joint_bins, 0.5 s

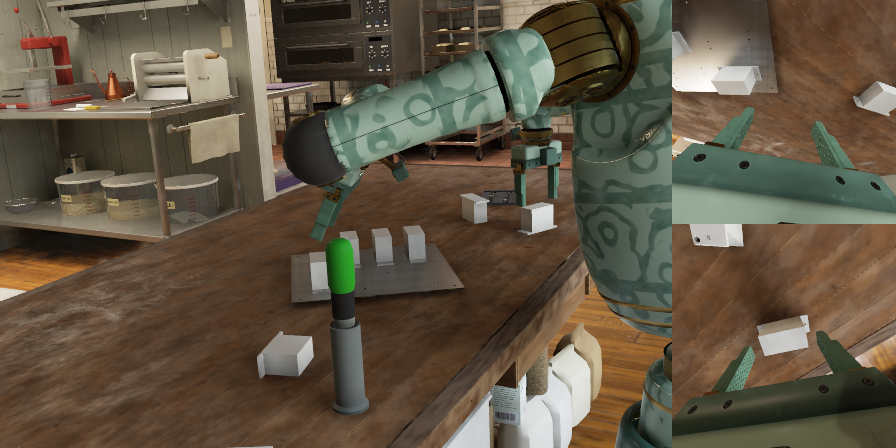R joints 71 42 -67 69 102 -104 -118, 573 -342 76, 0 0 -100, -10 -99 0, 87. L joints 72 48 -71 110 89 -120 138, 524 282 153, 33 28 -90, -65 76 0, 81. Torso joints 305. Base. Camera -495 1016 476, 78 -58 -25, -61 -79 -7

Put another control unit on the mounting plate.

116 118 129 112 112 148 113 201 128 128 128 128 128 128 128 187 128 128 128 128
